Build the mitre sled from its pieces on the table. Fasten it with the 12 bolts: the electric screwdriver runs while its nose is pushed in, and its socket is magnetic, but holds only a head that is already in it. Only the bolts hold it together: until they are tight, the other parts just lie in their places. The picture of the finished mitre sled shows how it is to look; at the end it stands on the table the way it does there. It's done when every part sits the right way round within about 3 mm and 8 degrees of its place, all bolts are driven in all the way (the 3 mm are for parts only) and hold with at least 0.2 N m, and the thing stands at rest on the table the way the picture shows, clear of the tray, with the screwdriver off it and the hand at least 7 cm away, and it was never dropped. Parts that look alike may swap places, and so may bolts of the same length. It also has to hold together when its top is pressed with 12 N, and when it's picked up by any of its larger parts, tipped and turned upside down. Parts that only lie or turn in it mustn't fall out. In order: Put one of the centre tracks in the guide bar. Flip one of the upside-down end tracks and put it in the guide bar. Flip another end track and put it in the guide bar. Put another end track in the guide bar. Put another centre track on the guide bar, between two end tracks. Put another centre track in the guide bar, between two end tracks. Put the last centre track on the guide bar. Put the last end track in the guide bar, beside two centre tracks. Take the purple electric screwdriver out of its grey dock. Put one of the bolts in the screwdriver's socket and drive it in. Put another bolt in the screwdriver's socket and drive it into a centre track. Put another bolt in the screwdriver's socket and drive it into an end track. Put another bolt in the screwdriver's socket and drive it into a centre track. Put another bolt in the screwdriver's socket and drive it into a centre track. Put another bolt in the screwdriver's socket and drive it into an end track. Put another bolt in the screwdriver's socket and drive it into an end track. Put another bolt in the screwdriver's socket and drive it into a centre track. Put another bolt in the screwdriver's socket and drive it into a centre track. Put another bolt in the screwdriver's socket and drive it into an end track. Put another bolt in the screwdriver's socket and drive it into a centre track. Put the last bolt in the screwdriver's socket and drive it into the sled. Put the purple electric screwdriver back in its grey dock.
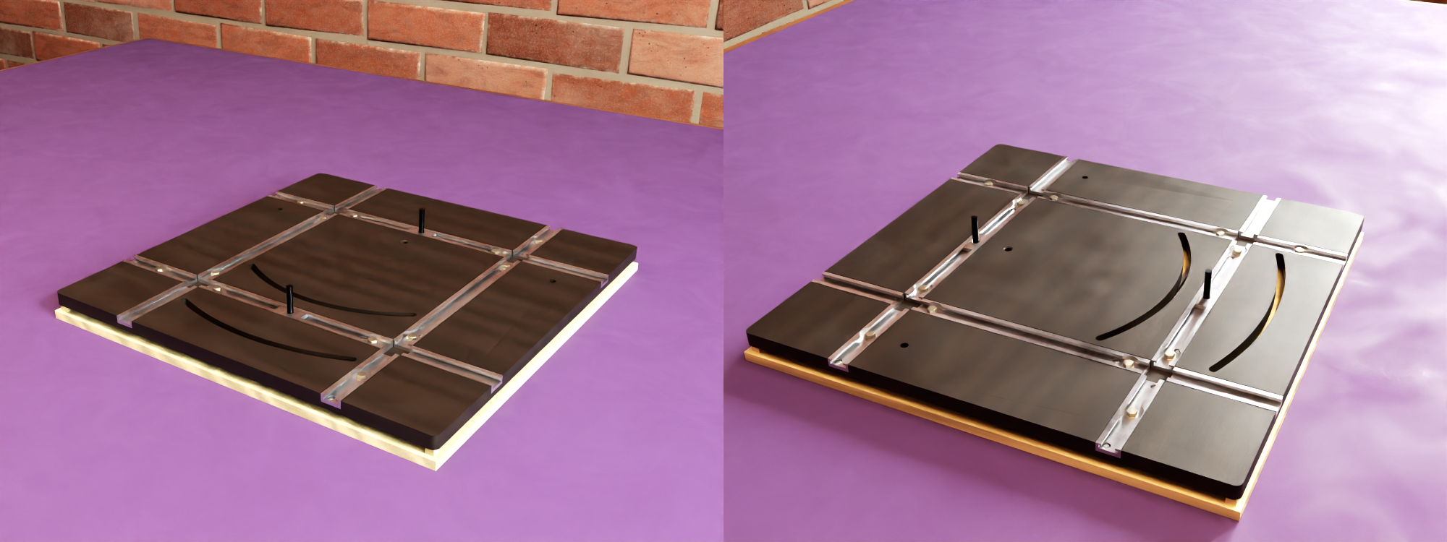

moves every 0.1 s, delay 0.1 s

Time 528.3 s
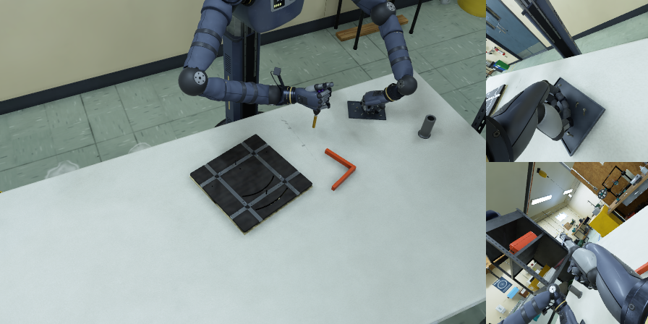C550 R577775565591489541539483409000t567595580i522535568m505530560r489527556l472541572e459752545 L627841602500600501589500455000t518460606i519447607m507457566r490460558l479461553e633763657

Lm500499498l500499499
Li500504498r499499499l500499499
L500496501t500497499i500503499m500499499
L500490501t500498499m500499500r499498500l500499500
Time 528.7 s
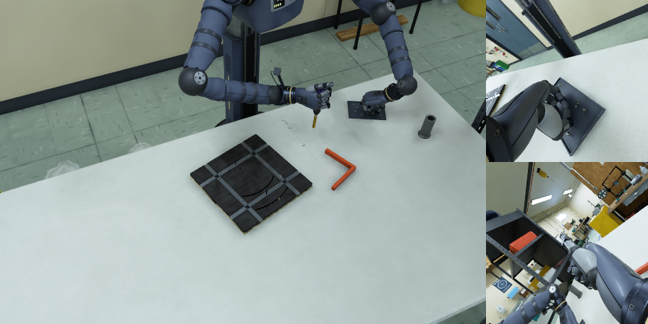C550 R577775565591489541539483409000t567595580i522535568m505530560r489527556l472541572e459752545 L627841602500600501589500455000t518460606i519447607m507456563r490459557l479460552e634763658

L500489500i501502499m500500501
Lm500500502r500499501l500500501
Li500502499m500500502r500500502
Lt500499499m500500502r500501502l500500502
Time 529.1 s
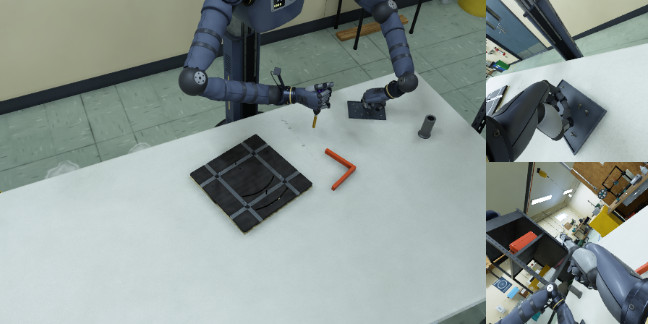C550 R577775565591489541539483409000t567595580i522535568m505530560r489527556l472541572e459752545 L627838602500600500589500455000t518460606i520447607m507456565r490458558l478459552e635762659

Lm500500502
Li500501499l501500501
Lr500500501
Lm500500501l501501501
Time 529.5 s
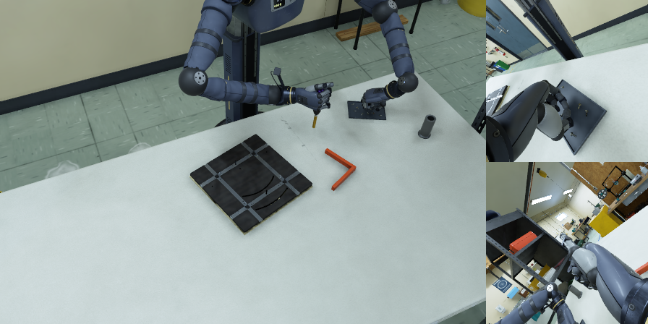C550 R577775565591489541539483409000t567595580i522535568m505530560r489527556l472541572e459752545 L627838602500600500589500455000t518460606i519447607m507456567r490458559l479459554e635762659

L500499500i500502499
L500497501498499501500
L500495501495498503500
L500494503491496504500
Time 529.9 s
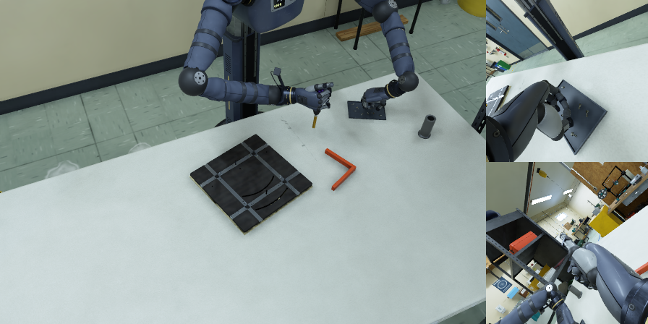C550 R577775565591489541539483409000t567595580i522535568m505530560r489527556l472541572e459752545 L627837602498600497590501456000t518461606i519447607m507456567r490458560l479460555e636762661

R502499501 L500492503487494505500
R506500502501500500500 L499492504485493506500
R514501504504499500500 L499494503484493507500
R527502507508499500500 L498495503484493507500
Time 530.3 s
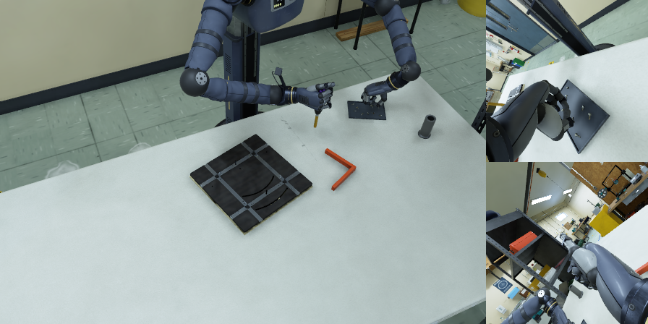C550 R580775566590487541539486409000t567595580i522535568m505530560r489527556l472541572e462754545 L626834603491597476594500465000t518461606i519447607m507456567r490458560l479460555e640763675

R538503509511499500500e537515499 L498496503485493506500
R545505512512499500500 L499498504484493505500m500500501
R549505513513499500500 L499500504484493505500t500499500
R551507514514499500500e549519508 L498501504484493504500
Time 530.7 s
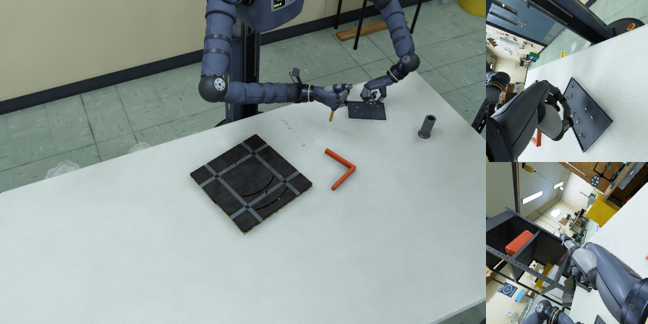C550 R599777570589479540541502409000t566595580i522535568m505530560r489527556l472541572e479762546 L625832603488587453597500476000t518461606i519447607m507456568r490458560l479460555e640765689

R552508515514499500500 L497501503484492504500
R551509514514500500500 L497503504483492503500
R549511513514500501500e546514519 L497504504483493503500
R547511514514500501500 L497504503483493502500
